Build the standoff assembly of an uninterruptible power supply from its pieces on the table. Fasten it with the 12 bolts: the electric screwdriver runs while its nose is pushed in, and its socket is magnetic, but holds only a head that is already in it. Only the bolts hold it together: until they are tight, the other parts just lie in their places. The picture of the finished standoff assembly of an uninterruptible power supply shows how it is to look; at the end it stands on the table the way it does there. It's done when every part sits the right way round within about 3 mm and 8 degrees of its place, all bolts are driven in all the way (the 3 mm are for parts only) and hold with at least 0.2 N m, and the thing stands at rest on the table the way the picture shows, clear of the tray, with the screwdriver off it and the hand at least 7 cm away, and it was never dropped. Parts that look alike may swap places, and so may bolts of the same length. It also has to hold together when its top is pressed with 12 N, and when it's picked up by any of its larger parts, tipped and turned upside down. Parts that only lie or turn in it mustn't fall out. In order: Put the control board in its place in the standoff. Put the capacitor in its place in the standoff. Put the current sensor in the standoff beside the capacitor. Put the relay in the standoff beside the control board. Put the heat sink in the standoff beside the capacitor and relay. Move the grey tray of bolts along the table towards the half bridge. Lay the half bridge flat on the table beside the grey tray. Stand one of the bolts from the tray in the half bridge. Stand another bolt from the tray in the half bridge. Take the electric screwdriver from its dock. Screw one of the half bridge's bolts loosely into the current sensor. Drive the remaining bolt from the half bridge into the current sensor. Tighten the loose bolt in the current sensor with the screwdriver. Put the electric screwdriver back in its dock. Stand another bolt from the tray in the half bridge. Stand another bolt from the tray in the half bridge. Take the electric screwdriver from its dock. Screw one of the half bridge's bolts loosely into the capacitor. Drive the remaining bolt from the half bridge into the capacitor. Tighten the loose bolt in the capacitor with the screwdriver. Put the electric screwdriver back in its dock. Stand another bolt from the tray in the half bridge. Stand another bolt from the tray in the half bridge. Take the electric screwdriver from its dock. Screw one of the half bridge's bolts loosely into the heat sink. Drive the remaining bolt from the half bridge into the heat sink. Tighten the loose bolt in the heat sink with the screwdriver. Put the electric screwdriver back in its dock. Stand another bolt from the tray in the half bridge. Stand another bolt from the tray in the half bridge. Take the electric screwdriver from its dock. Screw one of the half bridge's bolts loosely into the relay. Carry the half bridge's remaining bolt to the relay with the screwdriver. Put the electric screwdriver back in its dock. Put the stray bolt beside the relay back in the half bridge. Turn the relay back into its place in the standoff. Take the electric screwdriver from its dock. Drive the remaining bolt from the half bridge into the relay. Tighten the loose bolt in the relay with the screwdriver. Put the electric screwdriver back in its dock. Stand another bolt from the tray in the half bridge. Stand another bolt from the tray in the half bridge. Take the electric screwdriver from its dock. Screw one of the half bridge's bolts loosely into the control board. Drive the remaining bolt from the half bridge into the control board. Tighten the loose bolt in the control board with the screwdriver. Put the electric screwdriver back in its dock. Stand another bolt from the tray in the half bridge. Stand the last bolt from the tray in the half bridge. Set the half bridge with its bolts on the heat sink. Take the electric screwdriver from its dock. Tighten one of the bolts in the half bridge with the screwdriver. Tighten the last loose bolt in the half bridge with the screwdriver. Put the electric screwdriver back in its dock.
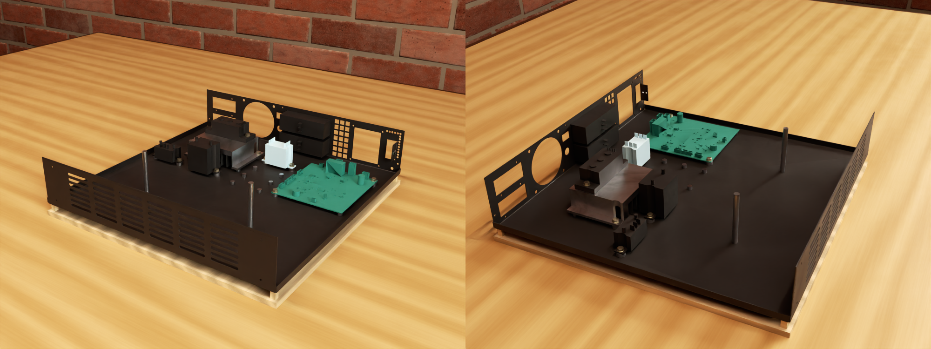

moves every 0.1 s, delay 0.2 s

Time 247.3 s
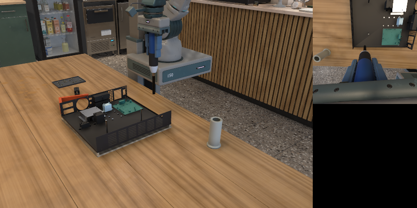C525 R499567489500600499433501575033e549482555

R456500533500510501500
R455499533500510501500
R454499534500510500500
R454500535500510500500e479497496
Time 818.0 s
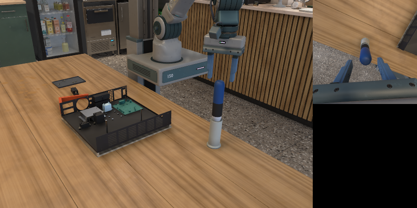C525 R549576451500600499411501546057e548496536

R500533501
R500530500
R500523500
R500515500
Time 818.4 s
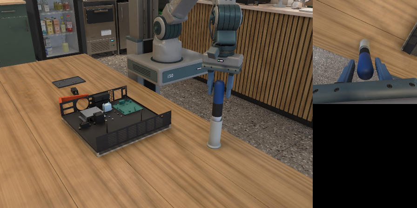C525 R549590451500600499411500546046e549499533

R500508500
R500504499499500500503
hold
R500501500500500500495
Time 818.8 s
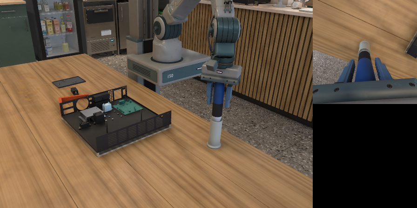C525 R549597451500600499411500546046e550502531

hold
hold
hold
hold
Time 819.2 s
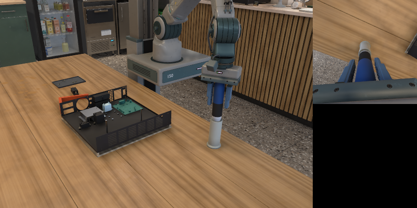C525 R550597451500600498411501546044e550502531

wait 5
R499501500500500500460
R499501500500500500460
R499501500500500500460
R500501500501500500490
R499499500501500500490
R499495500500500500490
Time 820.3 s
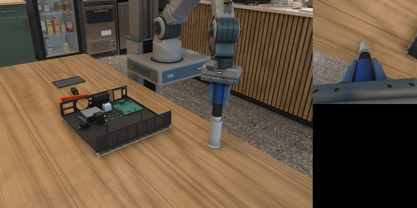C525 R549597451500600498411501546033e550502531

R499487500
R499476500
R500469500
R501467501
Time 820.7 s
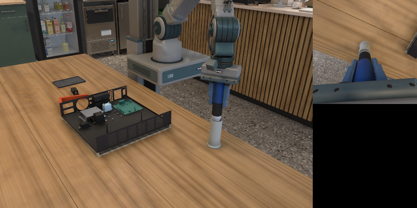C525 R549596451500600499411501546033e550501531

R501468501
R501468501
R501467500
R501466500
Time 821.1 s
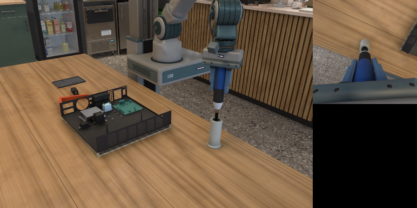C525 R549583451500600498411501546033e548497535

R498468501
R494472504500501500500
R487478509500503500500
R479485516500504500500
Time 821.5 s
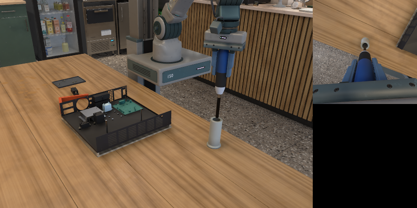C525 R550570451500600498411501546033e546494538

R469492523500505500500
R460498530500507500500
R455503534501508500500
R453504536501509500500
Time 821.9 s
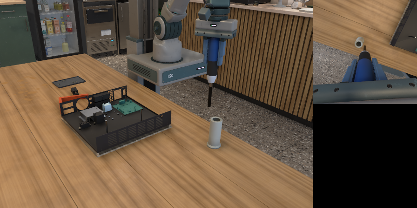C525 R541564457500600498413501550033e543487544

R452503535501509501500
R451502535500509501500
R452501534500508500500
R453500535500508500500e484488521
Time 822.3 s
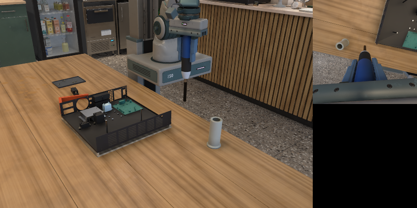C525 R523566471500600499420501560033e535479554

R453500535501509500500
R454501534500509500500
R453501534500509500500
R452501535500508500500
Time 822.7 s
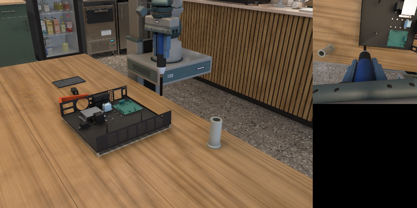C525 R505567484500600498427501568033e528474563

R453500535501508500500
R453499534501508501500
R453499533500509501500
R453499533500509500500
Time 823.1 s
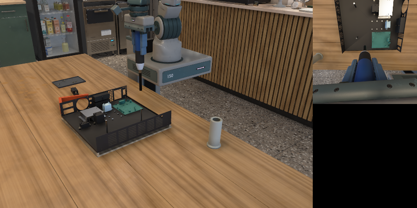C525 R484568499500600499437501578033e520471570

R453499534500509500500
R452500534500508500500
R452501534500508500500
R452501533501509500500
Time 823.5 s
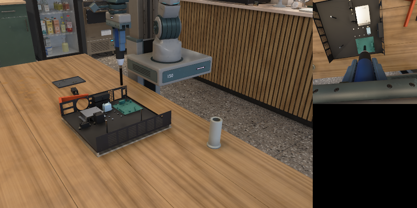C525 R467568511500600499446501584033e515470574

R453503533501509501500
R454506533500508501500
R454510533500508500500
R454513533500508500500
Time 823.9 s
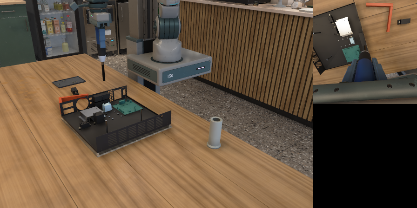C525 R445569527499600500458500591033e511471570

R454516533500509500500
R454517533500508501500
R456518531501508501500
R463518526501507501500
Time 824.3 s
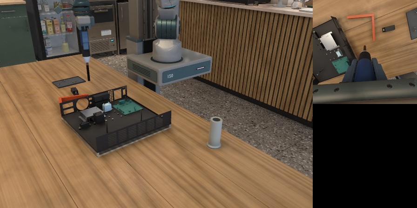C525 R426574540500600499469501595033e501475561

R474519519500505500500
R486520511
R494519505
R499515501
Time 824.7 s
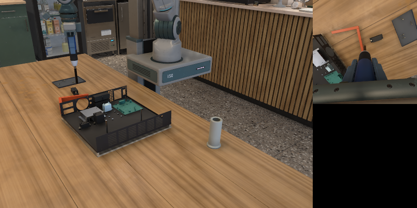C525 R412581551499600500477500597033e488481554

R500509501
hold
hold
hold
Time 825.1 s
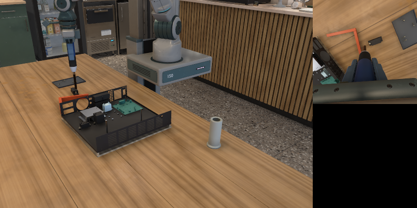C525 R409589553499600500478500598033e484484552

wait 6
R501500502
R501501505
R501502510
R501504514
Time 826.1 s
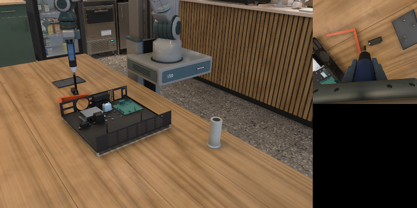C525 R409589553499600500478500598033e484484552

R501506514
R500507511
R500507506
R500506503
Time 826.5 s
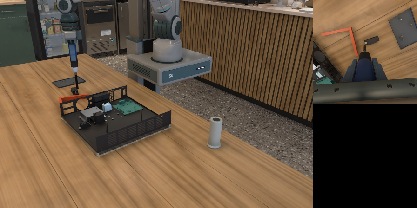C525 R410591558499600500478500598033e483484553

R500506500
R500505499e498505494
R499503499
R498500499
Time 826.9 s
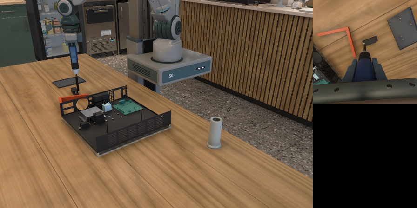C525 R409594559499600500478500598033e481485553

R497499499
R497499498
R498497498
R499495500
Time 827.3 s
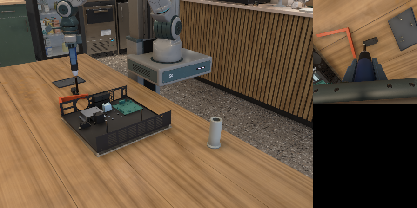C525 R409595559499600500478500598033e481486551

R498495500
R496498498
R496501498
R498502499
